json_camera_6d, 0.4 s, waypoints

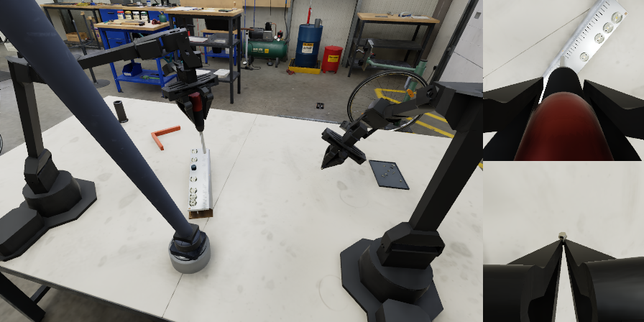R 272 14 808, -48 65 58, -83 -55 -7, 2. L -122 -123 691, 7 80 60, -75 44 -50, 34. Camera 571, 1 -80 -60
{"right": {"position": [0.272, 0.014, 0.808], "rotation": [-0.278, 0.519, -0.809, -0.830, -0.553, -0.070], "gripper": 0.002}, "left": {"position": [-0.122, -0.123, 0.691], "rotation": [0.659, 0.416, -0.627, -0.749, 0.439, -0.495], "gripper": 0.034}}

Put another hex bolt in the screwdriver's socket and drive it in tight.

{"right": {"position": [0.162, 0.007, 0.798], "rotation": [-0.458, 0.168, -0.873, -0.583, -0.798, 0.152], "gripper": 0.000}, "left": {"position": [-0.122, -0.123, 0.691], "rotation": [0.658, 0.417, -0.627, -0.750, 0.439, -0.495], "gripper": 0.024}}
